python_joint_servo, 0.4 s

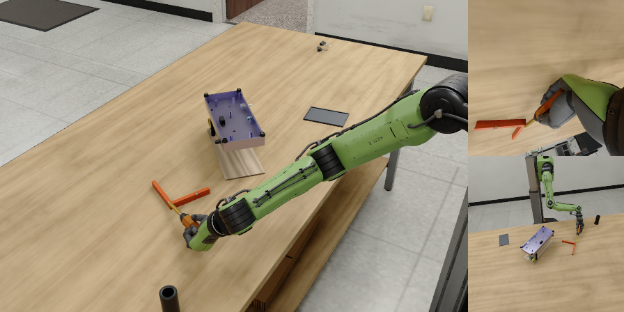R joints 4 46 82 -77 -58, 391 -636 46, -23 -95 -22, 52 7 -85, 20, tips 16 30 124, 23 63 125, 7 67 125, -10 43 56. Torso joints 663. Base. Camera 964 126 937, -57 -59 -58, -70 71 -4
arm.servo_j([0.063, 0.805, 1.435, -1.349, -1.021])
arm.gripper.move(0.020)
arm.move_thumb(0.016, 0.030, 0.124)
arm.move_index(0.023, 0.063, 0.125)
arm.move_middle(0.007, 0.067, 0.125)
arm.move_ring(-0.010, 0.043, 0.056)
torso.move(0.663)
base.move(0.000, 0.000, 0.000)

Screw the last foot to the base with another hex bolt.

arm.servo_j([0.068, 0.802, 1.435, -1.358, -1.030])
arm.gripper.move(0.005)
arm.move_thumb(0.017, 0.058, 0.113)
arm.move_index(0.021, 0.051, 0.121)
arm.move_middle(0.006, 0.048, 0.116)
